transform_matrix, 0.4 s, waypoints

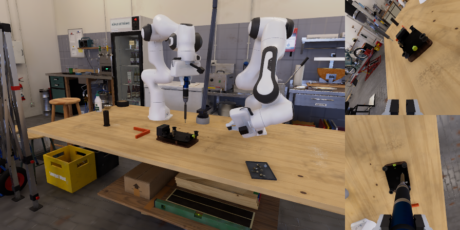R 470 67 1108, 0 1 -100, 97 -26 0, 30. L 482 310 908, 8 -92 -39, -65 25 -72, 10. Camera 1516 540 1229, -86 -45 -25, -47 88 0
right matrix: 0.257 0.966 -0.002 0.470 0.966 -0.257 0.008 0.067 0.007 -0.004 -1.000 1.108; gripper: 0.030
left matrix: -0.753 -0.654 0.077 0.482 -0.308 0.247 -0.919 0.310 0.581 -0.715 -0.388 0.908; gripper: 0.010

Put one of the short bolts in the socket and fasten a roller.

right matrix: 0.259 0.966 -0.003 0.473 0.966 -0.259 0.000 -0.014 -0.001 -0.003 -1.000 1.080; gripper: 0.000
left matrix: -0.977 -0.200 0.074 0.493 -0.168 0.506 -0.846 0.333 0.132 -0.839 -0.528 0.898
